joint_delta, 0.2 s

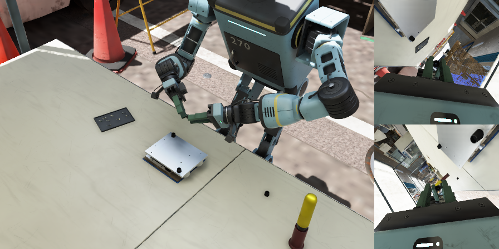R joints 37 15 -21 120 -126 57 88, 491 -28 164, 49 82 -29, -50 -1 -87, 29. L joints 119 41 -127 120 -42 -26 61, 492 25 164, 50 -82 -29, 50 0 86, 16. Torso joints 417. Base. Camera 1340 746 1136, -56 -49 -67, -66 75 0

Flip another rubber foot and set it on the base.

R504487490495484500505500 L500500500500500500500494
